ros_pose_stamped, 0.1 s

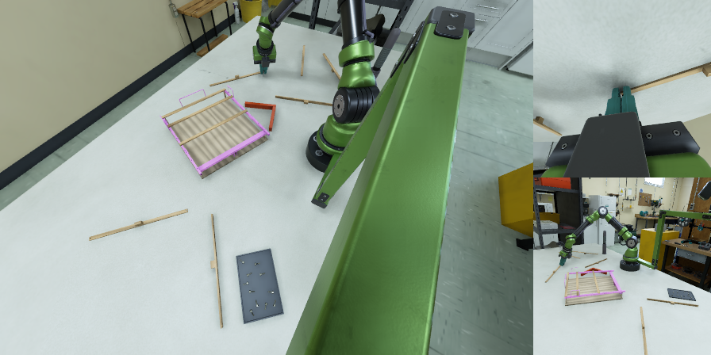R 448 -303 20, 25 -32 -91, 79 62 0, 6. Camera 12 444 528, 23 -41 -88, -87 -49 0
pose: {position: {x: 0.4480, y: -0.3030, z: 0.0199}, orientation: {x: 0.427, y: 0.880, z: -0.090, w: 0.187}}
gripper: {position: 0.0062}

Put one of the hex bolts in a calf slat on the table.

pose: {position: {x: 0.4488, y: -0.3025, z: 0.0169}, orientation: {x: 0.427, y: 0.880, z: -0.091, w: 0.187}}
gripper: {position: 0.0034}
